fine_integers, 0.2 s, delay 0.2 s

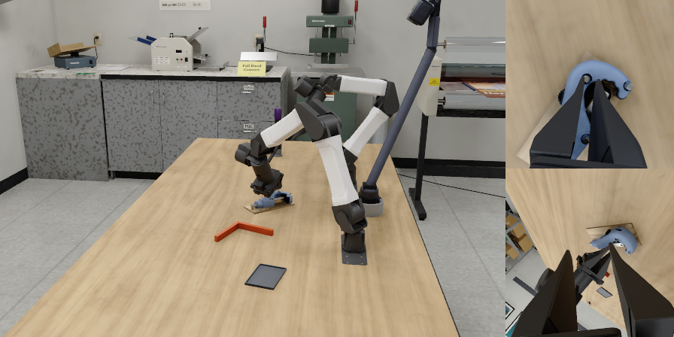R 294 -229 205, 49 41 -77, -77 -22 -60, 38. L 313 -40 69, -19 -54 -82, -90 44 -8, 12. Camera 153 1757 693, 13 -95 -30, -99 -14 0
29384,-22912,20497,-20335,13919,-2322,3810,31324,-4042,6920,13600,-22384,5287,1210

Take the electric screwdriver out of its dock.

35113,-28111,19329,-16144,17724,-3869,4125,31536,-3743,9067,12038,-23294,6021,815
